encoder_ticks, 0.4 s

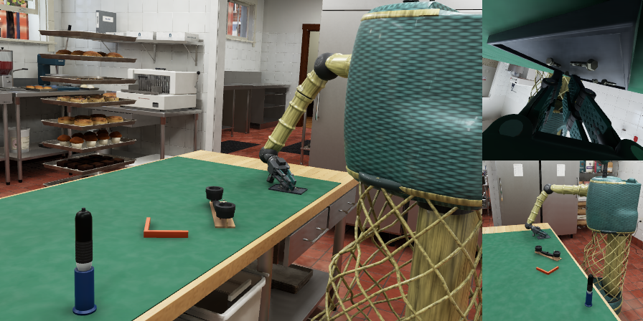R joints 94 28 18 74 -6 -89 19, 592 -309 35, -82 44 -37, -47 -88 0, 13. Torso joints 746. Base. Camera -456 1397 523, 60 -78 -20, -78 -62 5
3122,2365,2251,2892,1981,1038,2267,13,746,0,0,2048

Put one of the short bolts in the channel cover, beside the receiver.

3115,2363,2252,2886,1982,1037,2265,13,746,0,0,2048
